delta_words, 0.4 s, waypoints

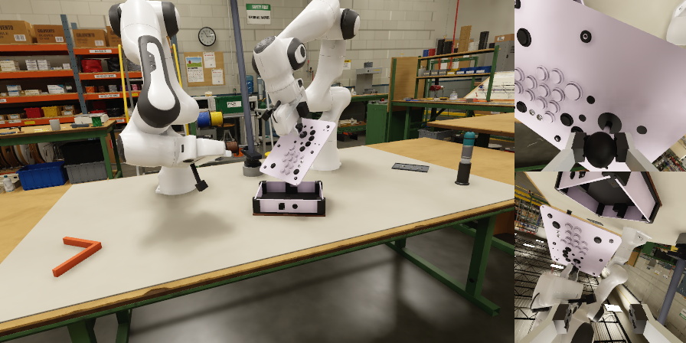R -120 201 852, 83 24 50, -56 34 76, 56. L 126 141 937, 36 90 26, 45 -41 79, 26. Camera 1172, -2 29 96, 100 5 0

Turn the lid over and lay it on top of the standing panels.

R right 0 L left 33 down 13 away 10 tipnear 1 cw 28 tipleft 1 close 26
